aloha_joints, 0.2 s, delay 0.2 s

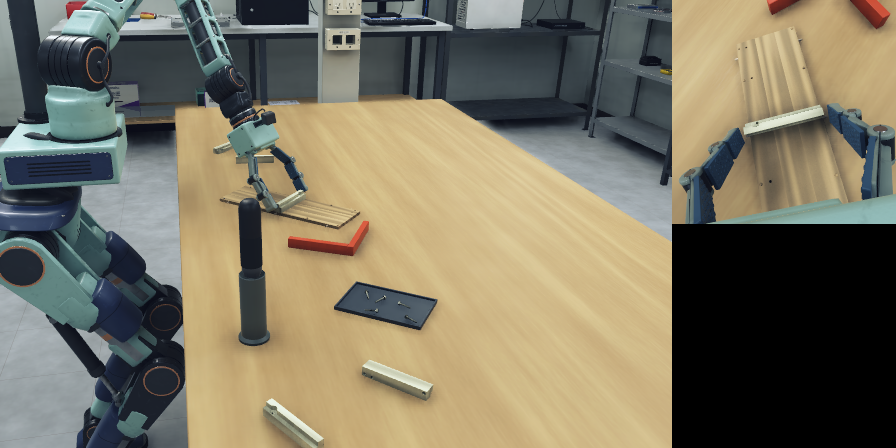R joints -60 52 -54 140 -35 -16 103, 446 -55 785, 42 -37 -83, -67 -74 -1, 114. Torso joints 305. Base. Camera 236 -1452 1330, 21 89 -40, 98 -22 2
[-1.041, 0.914, -0.945, 2.438, -0.618, -0.274, 1.790, 0.82, 0.305, 0.000, 0.000, 0.000]

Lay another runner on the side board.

[-0.975, 0.629, -0.873, 2.431, -0.743, -0.043, 1.756, 0.82, 0.305, 0.000, 0.000, 0.000]
